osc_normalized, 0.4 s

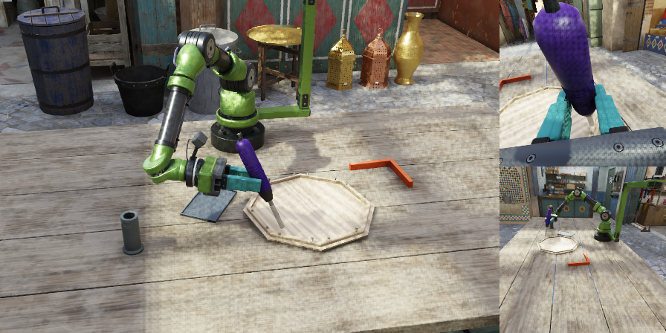R 494 -28 913, 26 96 -10, 96 -25 11, 33. Camera 1481 -205 1527, -86 14 -50, 16 99 1

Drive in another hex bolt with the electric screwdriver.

[0.206, 0.280, 0.086, -0.114, 0.128, -0.171, 0.99]
